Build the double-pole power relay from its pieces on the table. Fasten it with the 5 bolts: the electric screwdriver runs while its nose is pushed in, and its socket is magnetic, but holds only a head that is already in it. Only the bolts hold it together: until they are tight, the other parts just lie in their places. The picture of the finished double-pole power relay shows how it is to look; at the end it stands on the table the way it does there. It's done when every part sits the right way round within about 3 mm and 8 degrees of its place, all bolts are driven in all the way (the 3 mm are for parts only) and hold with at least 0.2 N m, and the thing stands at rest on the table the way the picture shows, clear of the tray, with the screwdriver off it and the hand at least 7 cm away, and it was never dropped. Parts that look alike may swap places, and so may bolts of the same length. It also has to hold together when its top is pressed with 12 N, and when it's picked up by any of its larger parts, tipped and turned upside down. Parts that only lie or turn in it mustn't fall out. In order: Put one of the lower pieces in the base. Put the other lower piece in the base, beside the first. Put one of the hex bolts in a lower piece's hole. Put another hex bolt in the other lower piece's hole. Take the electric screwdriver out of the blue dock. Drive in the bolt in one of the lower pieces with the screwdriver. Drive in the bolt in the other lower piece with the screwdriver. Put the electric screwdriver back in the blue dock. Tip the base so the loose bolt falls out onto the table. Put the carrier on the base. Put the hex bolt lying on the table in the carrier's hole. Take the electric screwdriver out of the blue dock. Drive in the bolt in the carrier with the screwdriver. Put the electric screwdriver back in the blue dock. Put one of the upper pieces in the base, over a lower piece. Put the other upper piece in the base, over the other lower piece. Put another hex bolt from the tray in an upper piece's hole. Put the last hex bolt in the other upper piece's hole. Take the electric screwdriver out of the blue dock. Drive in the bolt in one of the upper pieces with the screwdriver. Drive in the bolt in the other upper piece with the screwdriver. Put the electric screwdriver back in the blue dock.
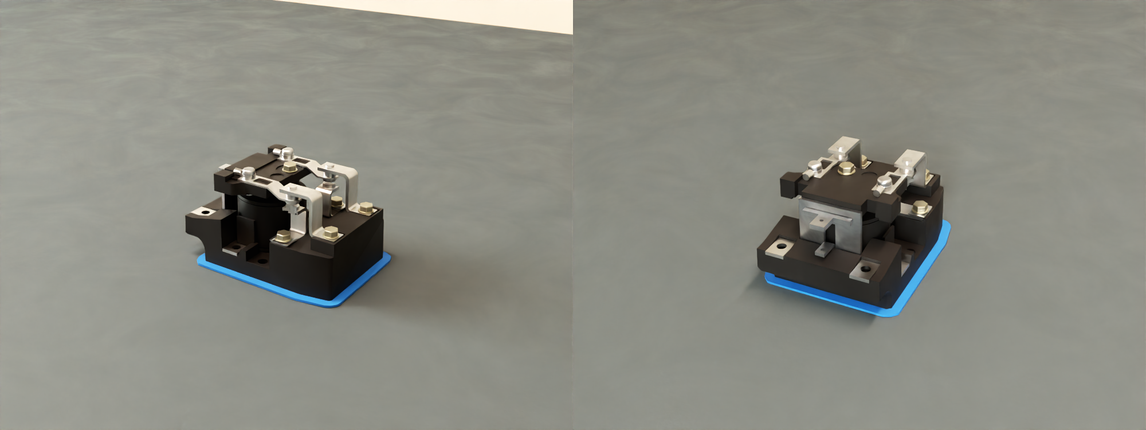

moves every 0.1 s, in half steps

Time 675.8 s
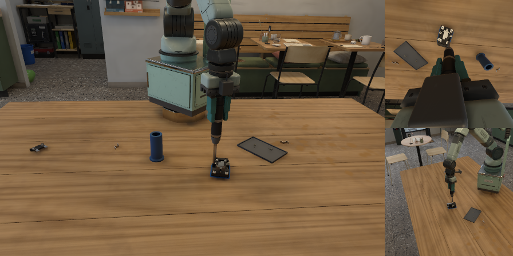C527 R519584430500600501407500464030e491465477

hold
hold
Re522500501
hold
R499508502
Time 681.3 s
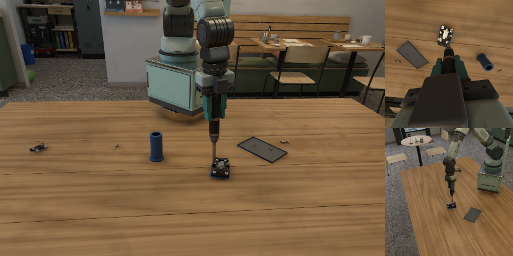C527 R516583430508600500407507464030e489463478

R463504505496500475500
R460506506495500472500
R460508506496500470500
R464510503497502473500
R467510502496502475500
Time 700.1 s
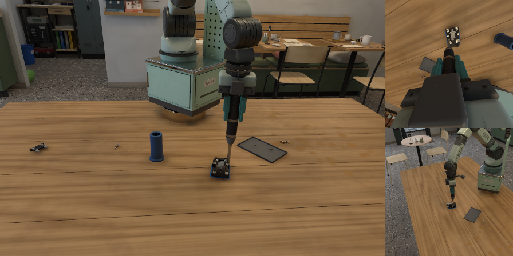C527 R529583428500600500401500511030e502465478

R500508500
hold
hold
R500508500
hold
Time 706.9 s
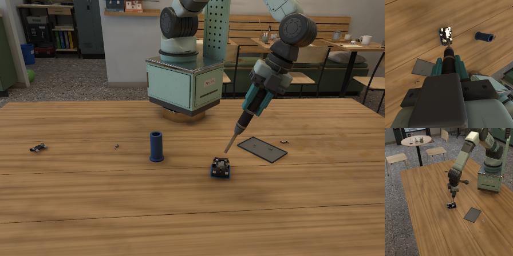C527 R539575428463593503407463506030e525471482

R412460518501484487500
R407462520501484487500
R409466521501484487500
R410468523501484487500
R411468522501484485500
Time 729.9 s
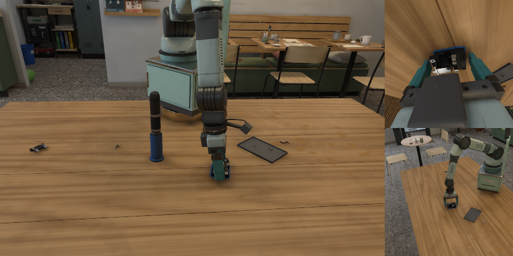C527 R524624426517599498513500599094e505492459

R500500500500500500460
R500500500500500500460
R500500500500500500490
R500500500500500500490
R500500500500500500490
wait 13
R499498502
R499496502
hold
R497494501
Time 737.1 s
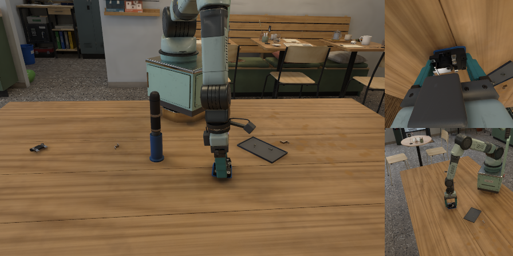C527 R525623425514599498513500599077e510491461

R522494485504500518500
R526494482504500523500
R528494481502500526500
R528492483502500529500
R527492485504500530500
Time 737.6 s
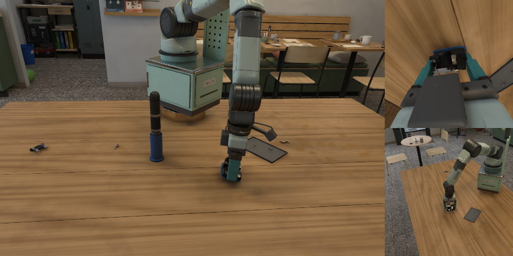C527 R532622421492600502513499599077e535498469

R524492486503500531500
R520492488503500531500
R517492494505500532500
R512492495503500531500
R511494497502500529500
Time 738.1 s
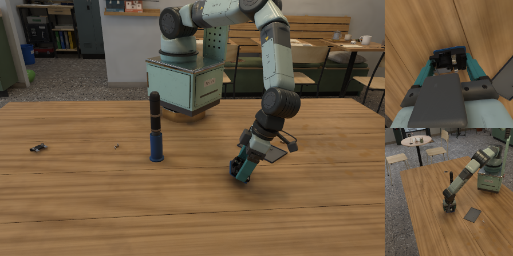C527 R537620418464593505514500599077e551511477

R510494499503500527500
R504496500503500527500
R504496500504500525500
R504498500504500523500
R505498498503500520500
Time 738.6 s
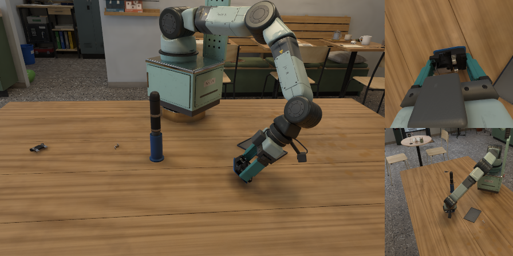C527 R539618418444583508514500599077e555525479

R505498498504500518500
R504498500503500515500
R503498499501500510500
hold
hold
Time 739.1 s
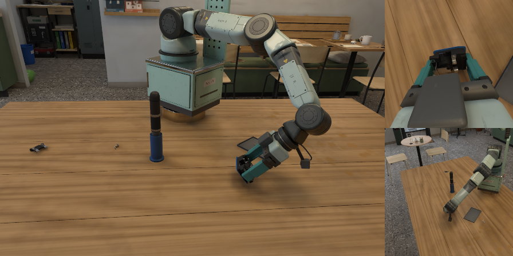C527 R540618418434574509514500599077e555532478

hold
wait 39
R500498500
R500494500
R500492500
R498490499
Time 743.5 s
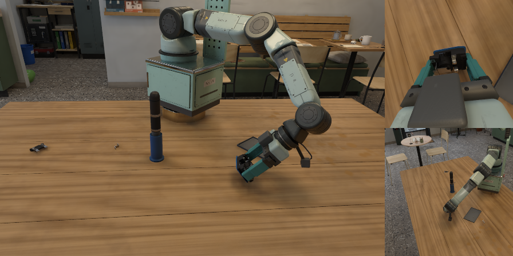C527 R540617418434575509514500599077e555531479

R496490500498500495500
R494492503498500487500
R490496506497500480500
R484498509497500476500
R478500511497500473500
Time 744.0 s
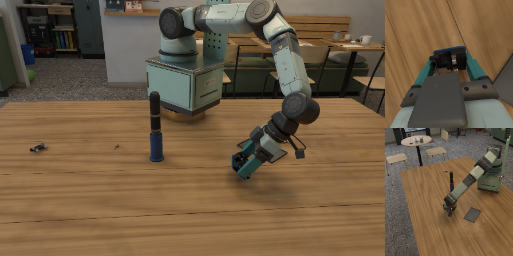C527 R537616419445583508514500599077e555520480

R477502513496500470500
R477504513495500468500
R475504512497500469500
R473504512497500469500
R474506513495500468500
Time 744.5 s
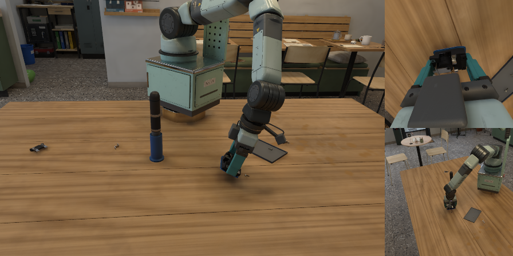C527 R530618423474596504513500599077e546502476

R477508513495500468500
R477508513495500468500
R483508511497500469500
R484510509496500470500
R488510509497500473500
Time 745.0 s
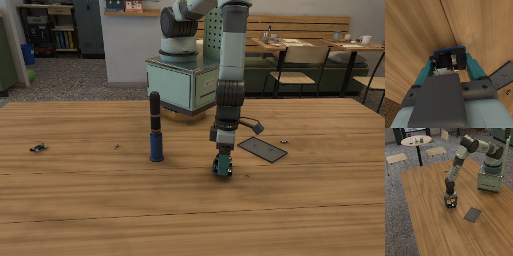C527 R525621426502600499513500599077e524491466

R492510507497500476500
R494508503497500480500
R496506503499500486500
R496506503500500488500
R500504500
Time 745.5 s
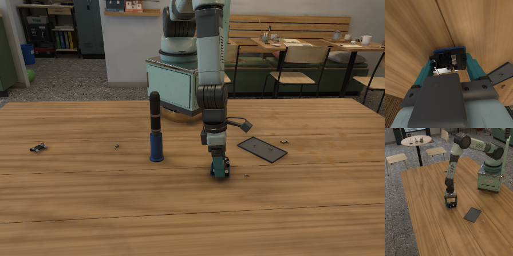C527 R523623426517598498513500599077e505490459

hold
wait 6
R500500500
hold
R498500499
R498502499
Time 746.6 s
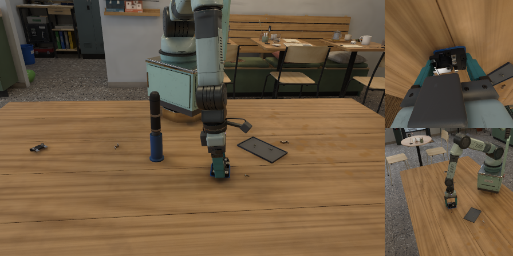C527 R523624426517598498513500599077e505491459

hold
R500502500
R499502502
R499502502
hold
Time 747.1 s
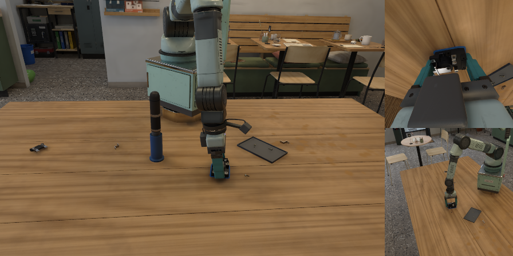C527 R523624426517598498513500599077e504491459

R500498500
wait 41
R500500500
hold
R500500500
hold
hold
hold
hold
hold
hold
hold
hold
hold
R500502500500500500517
hold
hold
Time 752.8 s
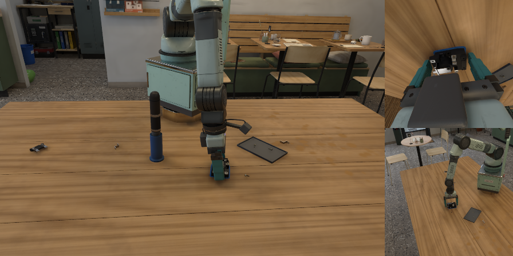C527 R523624426517598498513500599094e505492459

hold
hold
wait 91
R500496500
R500492500
R497486501
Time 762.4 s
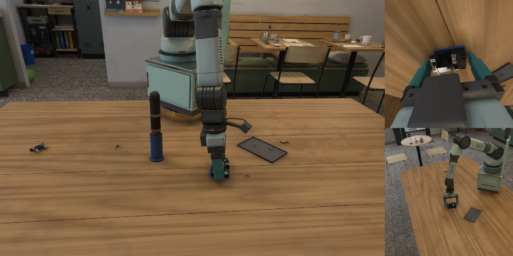C527 R523623426517598498513500599094e504491459

R497478501
R495468502
R492462502
R476456494
R459456484502502501500
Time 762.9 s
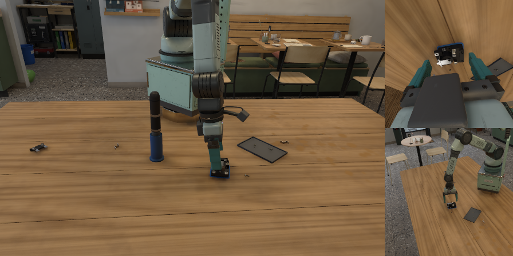C527 R521615426517598498513500599094e503484463

R435466473501506503500
R417484468501508503500
R404494468501508503500
R402498471501508503500
R398500474500508504500
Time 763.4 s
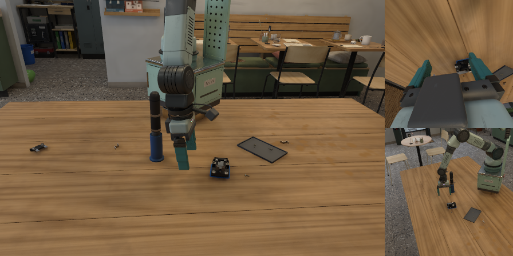C527 R496610417514599497520500598094e493482462

R396504477502508505467
R398504483503508504500
R395504488501508503500
R396504493500508504500
R395504497500508504500
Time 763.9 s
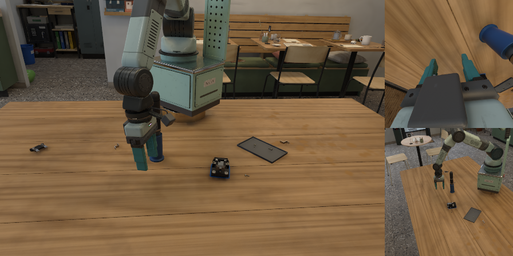C527 R468611413511599497527500596061e479486460

R396504502501508503500
R394504506501508503500
R393506512501508503500
R400508516501506503500
R395508520503506504500
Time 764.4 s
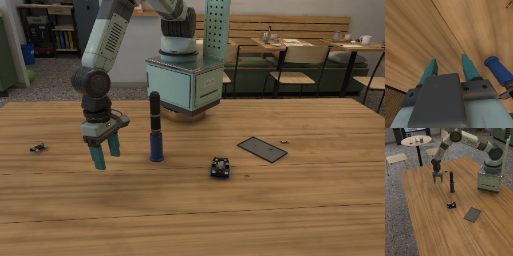C527 R440613416508600498534499594061e464490460

R398504524503508504500
R397504530501508503500
R400504532501506503500
R402506537501506503500
R402508544501508503500
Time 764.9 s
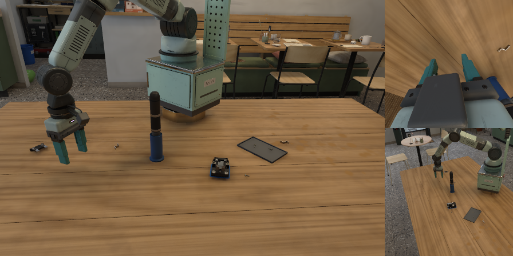C527 R412614424506600499540499592061e449495464

R407510549501508503500
R407510554503508504500
R409510557503508504500
R414510557501506503500
R413510562501508503500
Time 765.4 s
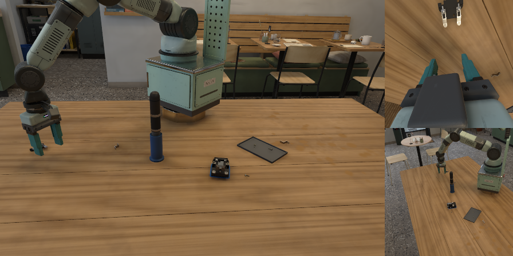C527 R388617439503600500546499589061e435500470

R417512564503508504500
R427514562503506504500
R440516556501506503500
R457520540
R472522526501502503500
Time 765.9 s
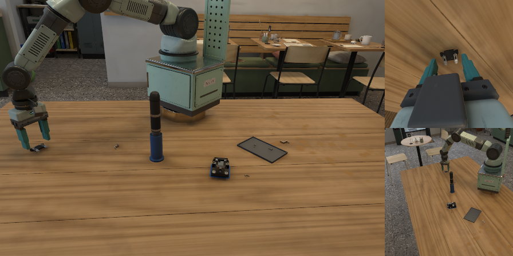C527 R372621452501600501551499586061e424505478

R489518512
hold
R497502501
hold
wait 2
R501502498
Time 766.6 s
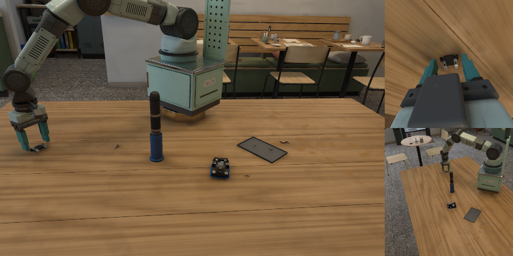C527 R370623454501600501551499586061e423507478

hold
hold
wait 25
R500502500498500499500
R499504502
R499506502498500499500
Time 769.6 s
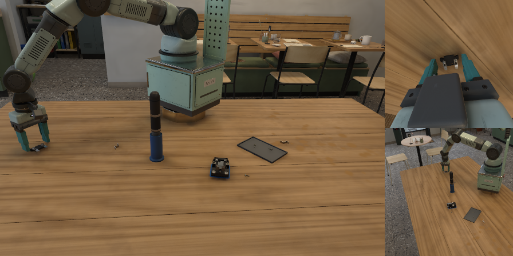C527 R370624454501600500551499586061e422508478

R500506500498500499500
R500508500
R502508501
R502506501
R500502500
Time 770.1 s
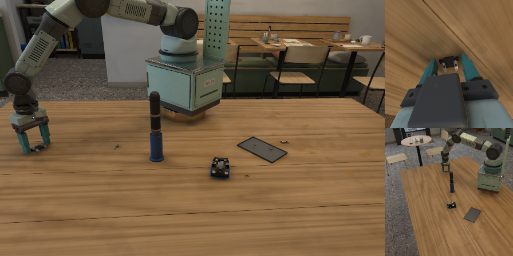C527 R370626454501600500551500586061e422509479

hold
R500502500
hold
R500502500
hold
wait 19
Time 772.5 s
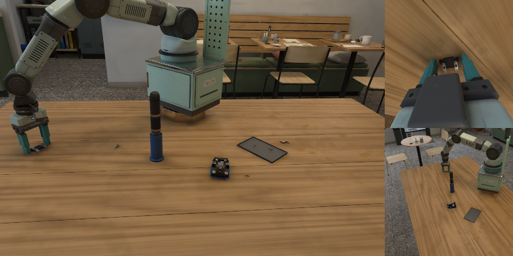C527 R370626454501600500551500586061e421509479

R500500500498500499460
R500500500498500499460
R500500500500500500460
R500500500500500500460
R500502500500500500490
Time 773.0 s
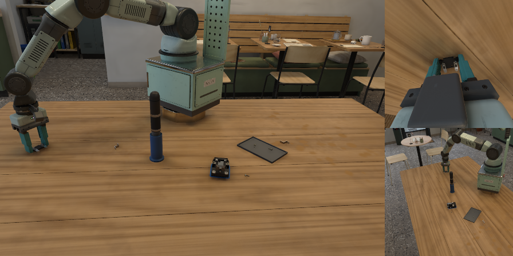C527 R370626454502600499551500586046e421509479

R500502500500500500490
R500500500500500500490
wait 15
R506490494
R515476485500496500500
R533470468501486503500
R553474449501476503500
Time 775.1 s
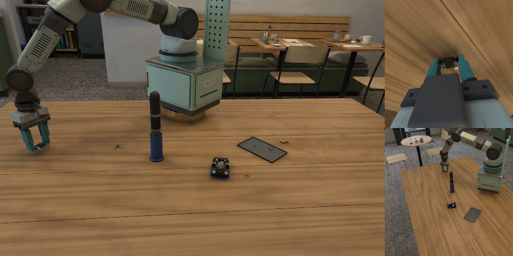C527 R374622450501600499547500588046e424505477

R570478436501468503500
R579482431502464501500
R584484430502462501500
R583488436501464503500
R586490443501464503500
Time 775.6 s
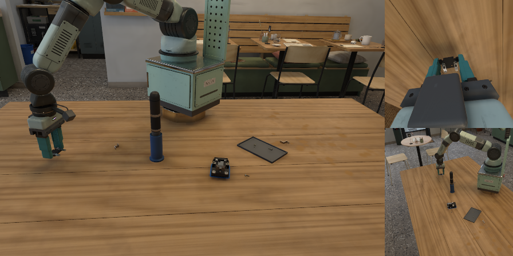C527 R397617432499600500513500599046e438499469

R594492442501462503500
R593492446501464503500
R595492452501466503500
R598492456499466502500
R603492458499464502500
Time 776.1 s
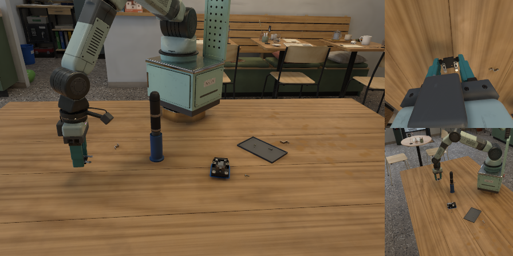C527 R423615418496600499480500598046e454494462

R607492463499464502500
R607494468498464504500
R604494473499466502500
R608494475499464502500
R610494483499464502500
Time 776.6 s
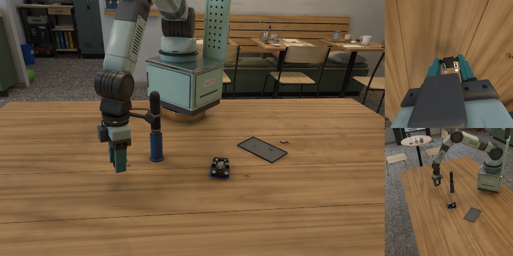C527 R449613411495600497451500587046e471489459

R608496491499464502500
R609494496499464502500
R610492499498464504500
R612492504498462504500
R612494509497462501500
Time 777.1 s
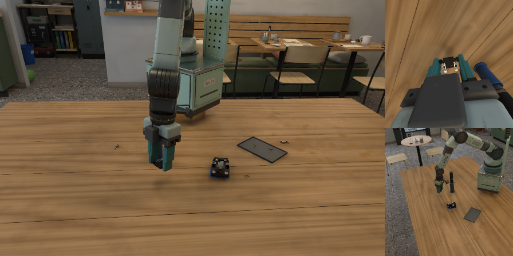C527 R482611411494600493422500563046e489485460

R611494513497460501500
R608496519497460501500
R609498526497458501500
R609500530497458501500
R600502530497460501500
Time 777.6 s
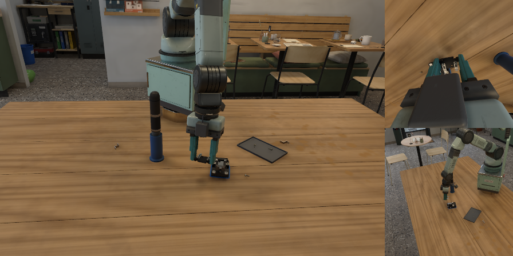C527 R509611417496599488405500532046e505482465

R582506529497464501500
R558514523498476499500
R534522517500488500500
R516518509500494500500
R507508504
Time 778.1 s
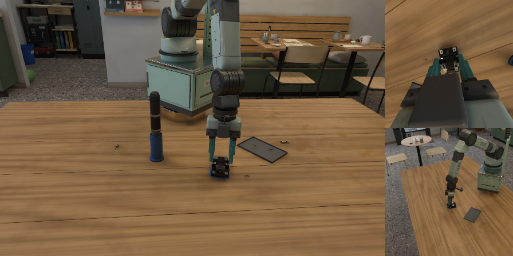C527 R523614423499599486401500513046e514483466

R500504500
R499504502
hold
R500502500
R500502500
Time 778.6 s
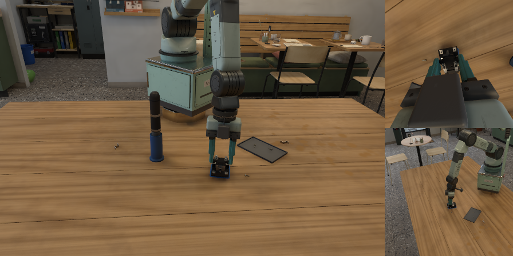C527 R523615423499599486401500513046e514484466

hold
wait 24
R500502500
R500504500
R501504498
hold
